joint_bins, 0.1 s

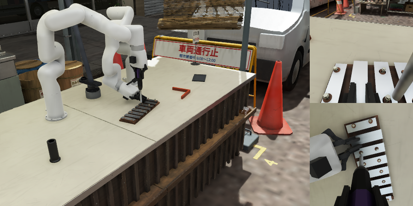R joints 26 7 25 112 -3 61 -35, 384 52 212, 1 0 -100, 100 -4 1, 28. L joints 76 21 -6 148 -90 65 168, 359 91 41, 90 24 -37, 26 -97 0, 13. Camera 1492 -1143 757, -58 70 -41, 78 63 -3

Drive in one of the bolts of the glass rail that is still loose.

128 128 128 128 128 128 128 0 128 128 128 128 128 128 128 37
